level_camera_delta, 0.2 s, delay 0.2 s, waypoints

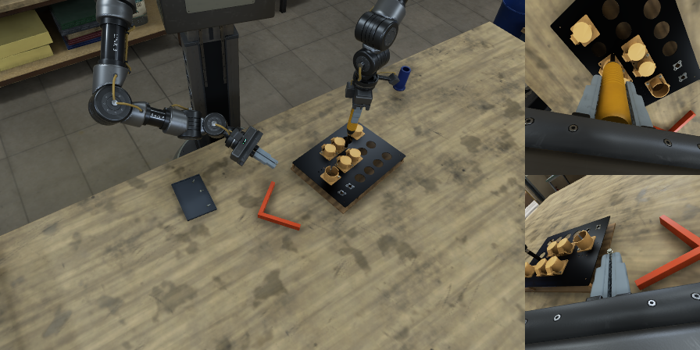R 57 948 756, 84 32 -43, -51 24 -83, 2. L 307 859 881, 0 100 0, -12 0 -99, 30. Base. Camera 1047, 2 80 60, 100 -3 0

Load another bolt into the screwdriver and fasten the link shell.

R523495507469502499499 L500504500500500501470 B500500500
